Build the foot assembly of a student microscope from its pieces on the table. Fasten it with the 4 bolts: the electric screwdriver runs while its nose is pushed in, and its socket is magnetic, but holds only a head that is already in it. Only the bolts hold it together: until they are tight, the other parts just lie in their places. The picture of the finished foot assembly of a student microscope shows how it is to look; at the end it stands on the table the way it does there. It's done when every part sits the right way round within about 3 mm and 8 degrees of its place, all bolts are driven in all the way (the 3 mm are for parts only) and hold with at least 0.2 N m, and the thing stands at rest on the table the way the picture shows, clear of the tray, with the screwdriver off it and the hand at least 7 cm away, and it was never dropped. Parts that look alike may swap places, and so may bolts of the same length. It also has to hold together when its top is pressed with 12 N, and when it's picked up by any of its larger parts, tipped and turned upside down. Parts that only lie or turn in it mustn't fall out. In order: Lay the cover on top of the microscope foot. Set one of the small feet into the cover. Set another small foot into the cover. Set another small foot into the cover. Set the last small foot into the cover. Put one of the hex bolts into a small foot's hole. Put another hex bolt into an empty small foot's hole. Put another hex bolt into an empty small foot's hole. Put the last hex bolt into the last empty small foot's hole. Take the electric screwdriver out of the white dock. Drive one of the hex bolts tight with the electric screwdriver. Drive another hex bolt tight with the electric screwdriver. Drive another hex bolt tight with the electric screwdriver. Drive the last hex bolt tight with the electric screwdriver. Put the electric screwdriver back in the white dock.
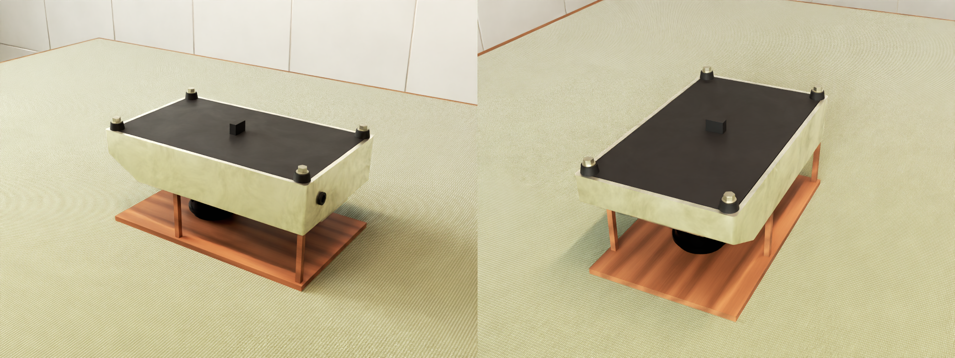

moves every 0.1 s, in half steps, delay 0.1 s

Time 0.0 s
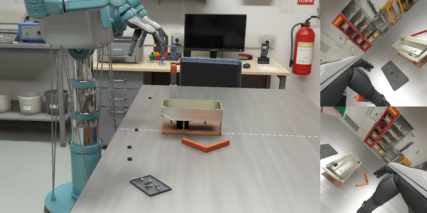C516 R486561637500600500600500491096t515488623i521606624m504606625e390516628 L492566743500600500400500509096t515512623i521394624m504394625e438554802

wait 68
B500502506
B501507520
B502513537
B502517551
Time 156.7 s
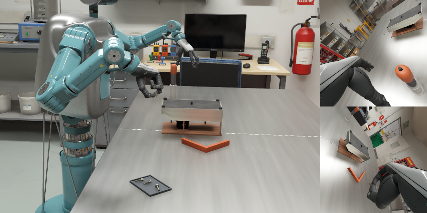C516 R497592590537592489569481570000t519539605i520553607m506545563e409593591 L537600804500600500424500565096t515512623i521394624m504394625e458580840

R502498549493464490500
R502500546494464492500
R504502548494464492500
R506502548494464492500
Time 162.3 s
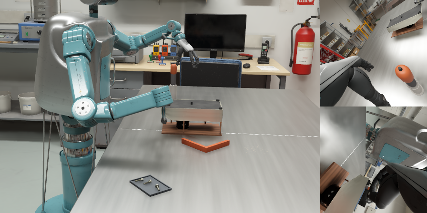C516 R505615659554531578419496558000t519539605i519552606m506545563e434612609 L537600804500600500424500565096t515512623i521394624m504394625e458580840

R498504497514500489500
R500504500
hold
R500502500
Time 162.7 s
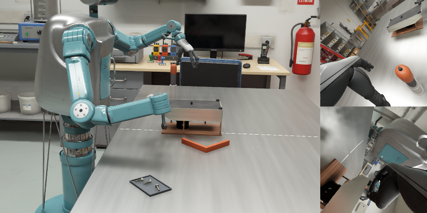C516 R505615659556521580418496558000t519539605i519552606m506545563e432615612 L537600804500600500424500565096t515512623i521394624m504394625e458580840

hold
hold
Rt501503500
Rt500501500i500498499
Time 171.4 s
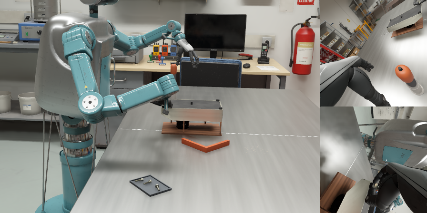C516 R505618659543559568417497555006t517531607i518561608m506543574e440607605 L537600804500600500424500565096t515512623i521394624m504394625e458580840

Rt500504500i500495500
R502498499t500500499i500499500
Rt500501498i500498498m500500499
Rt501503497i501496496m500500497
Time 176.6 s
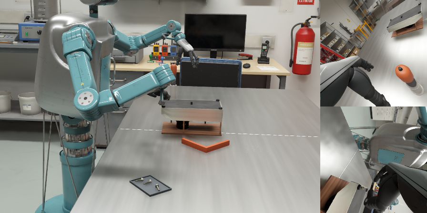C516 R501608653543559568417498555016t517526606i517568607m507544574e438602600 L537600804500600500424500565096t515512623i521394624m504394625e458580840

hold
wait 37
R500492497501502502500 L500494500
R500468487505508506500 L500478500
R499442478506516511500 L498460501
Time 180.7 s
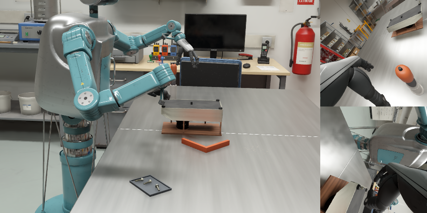C516 R501607653543559568417497556016t517526606i517568607m507544574e438602600 L537599804500600500424500565096t515512623i521394624m504394625e458580840

R495424474508524517500 L498446501
R493414470509528521500e484464469 L498442501
R491416469511528522500 L500450500
R492420466510528520500 L500466500
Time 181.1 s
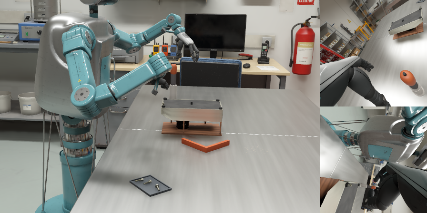C516 R500593648547561564427485567016t517526606i517568607m507544574e436597595 L536589804500600500424500565096t515512623i521394624m504394625e461576840

R495426466511528522500 L500484500
R495432466513530520500
R492440466513530520500
R490448467512528519500
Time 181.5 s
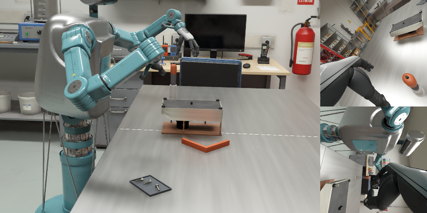C516 R499577640551563559446470579016t517526606i517568607m507544574e432590590 L536585804499600500424500565096t515512623i521394624m504394625e463574839

R492456466513528517500
R493464465516528518500e466488488
R495474464516530518500
R496482465515530519500
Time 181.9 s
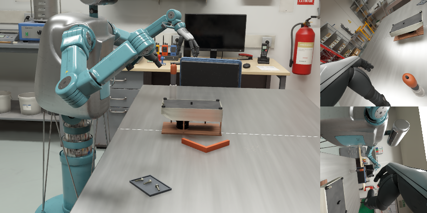C516 R497567633554565554468456584016t517526606i517568607m507544574e426587587 L536585804500600500424500565096t515512623i521394624m504394625e463575840

R495490466515528516500
R495496466515528516500
R495498466517530515500
R496500468517530515500
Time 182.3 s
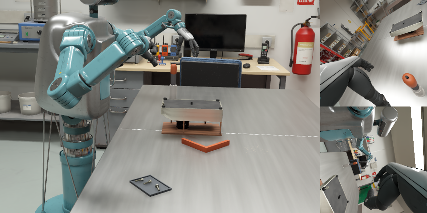C516 R496565626556566550492444582016t517526606i517568607m507544574e419589588 L536585804500600500424500565096t515512623i521394624m504394625e463575840

R494500469518528514500
R495500466518528514500
R495500466518528514500
R495502466518530514500
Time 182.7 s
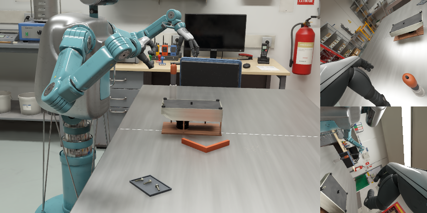C516 R495564618560565546515434574016t517526606i517568607m507544574e413593590 L536585804500600500424500565096t515512623i521394624m504394625e463575839

R495502466520530513500e465514514
R493500468520528513500
R493500468520528513500
R494500469520528510500
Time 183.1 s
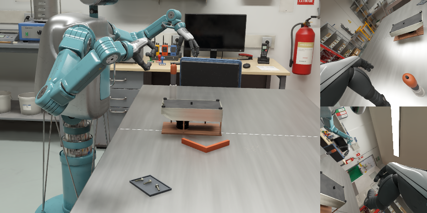C516 R494565611563565543536427558016t517526606i517568607m507544574e407596593 L536585804500600500424500565096t515512623i521394624m504394625e463575839

R494500469520528510500
R493500470517526509500
R493500475513522507500
R497500482511516504500
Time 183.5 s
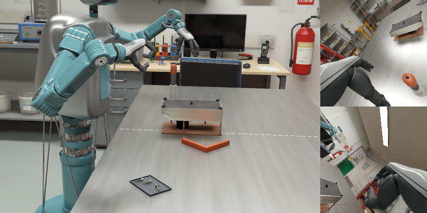C516 R493565604566564539551423539016t517526606i517568607m507544574e402599596 L536585804500600500424500565096t515512623i521394624m504394625e463575839

R500500490
hold
hold
hold
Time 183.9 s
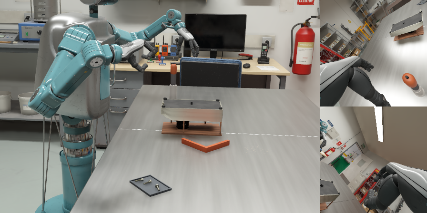C516 R492565602568564537555423532016t517526606i517568607m507544574e400600597 L536585804500600500424500565096t515512623i521394624m504394625e463575839

hold
B500497500
B500491500
B500484500
B500477501
B500470501
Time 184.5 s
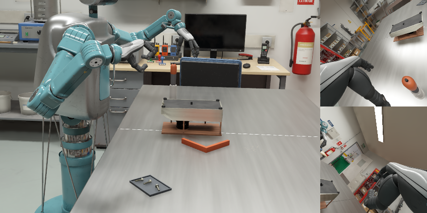C516 R492564599568564537555423532016t517526606i517568607m507544574e400600594 L536585801500600500424500565096t515512623i521394624m504394625e463575836

B500464501
B500458500
B500453501
B500448501
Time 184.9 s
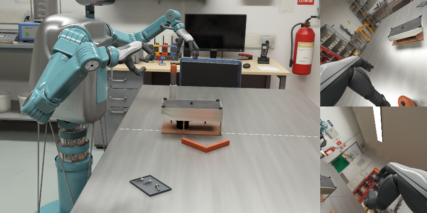C516 R491564584567564537555423532016t517526606i517568607m507544574e399600579 L534585786500600500424500565096t515512623i521394624m504394625e461575821

B500443501
B501439501
B501436501
L502500499 B500433501
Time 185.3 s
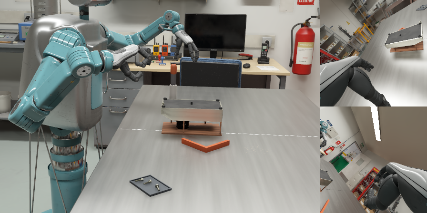C516 R489565559567564538555423532016t517526606i517568607m507544574e397600554 L532585762500600500424500565096t515512623i521394624m504394625e458575797

B500431501
B500429502
B500428502
B500428501
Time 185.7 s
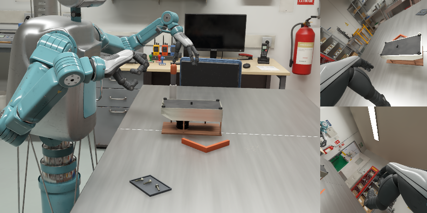C516 R487565529567564538555423532016t517526606i517568607m507544574e394600524 L529585732500600500424500564096t515512623i521394624m504394625e455575767

B500429501
B500430501
B501431501
B501434501
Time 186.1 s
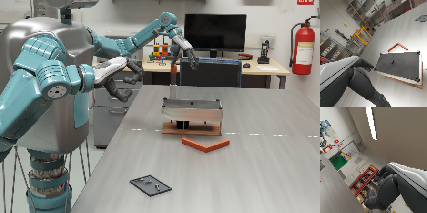C516 R484565498567564538555423532016t517526606i517568607m507544574e392600493 L526585702500600500423500564096t515512623i521394624m504394625e452575736

B500437501
B500441501
B500445501
B500449501
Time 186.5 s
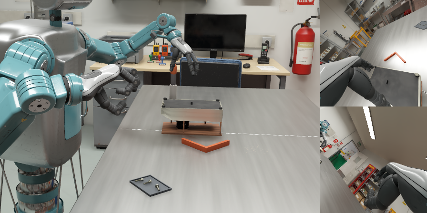C516 R482565471567564539555423533016t517526606i517568607m507544574e390600465 L523585674500600500423500564096t515512623i521394624m504394625e449575708

B500454501
B500461501
B500467501
B500473501
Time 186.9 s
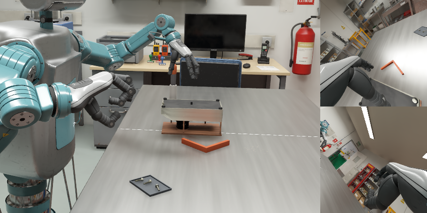C516 R481565450567563539554423533016t517526606i517568607m507544574e389600445 L521585654500600500423500564096t515512623i521394624m504394625e447575688

B500479500
B500486500
B500493500
hold
